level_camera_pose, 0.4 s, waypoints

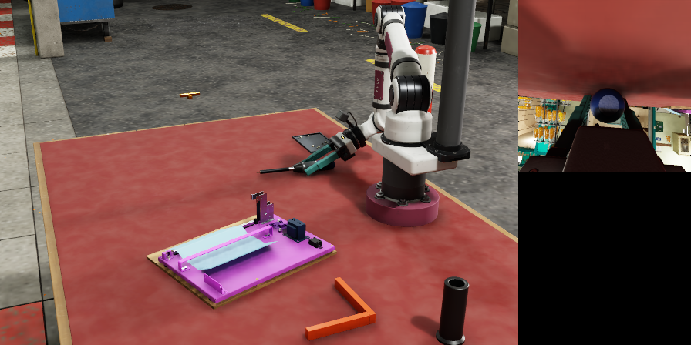R 120 681 1666, -86 47 -22, 24 0 -97, 42. Camera 1456, -1 38 92, 100 2 0
R530670667414547478524500403042

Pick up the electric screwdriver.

R530671667414547479524501403000
